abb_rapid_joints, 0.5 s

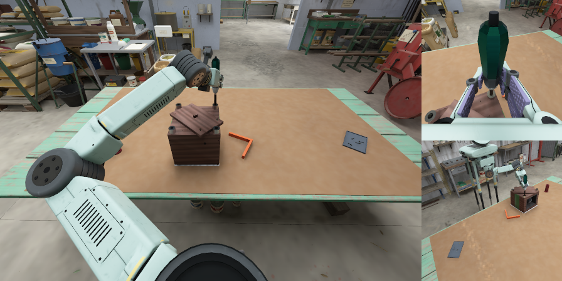R joints -61 94 67 108 111 56 -35, 872 -17 313, 83 -31 -47, -35 -94 1, 28. Torso joints 600. Base. Head 0 43. Camera 238 0 575, 73 0 -68, 0 -100 0
MoveAbsJ [-60.6,93.7,67.0,108.3,110.6,56.5,-34.8], vmax, fine, tool0;
g_MoveTo 28.5;
Set_torso [600.3];
Set_base [0.0,0.0,0.0];
Set_head [0.3,43.0];

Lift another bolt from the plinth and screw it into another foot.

MoveAbsJ [-60.4,93.6,67.5,108.1,110.3,56.7,-34.5], vmax, fine, tool0;
g_MoveTo 0.0;
Set_base [0.1,-0.2,0.0];
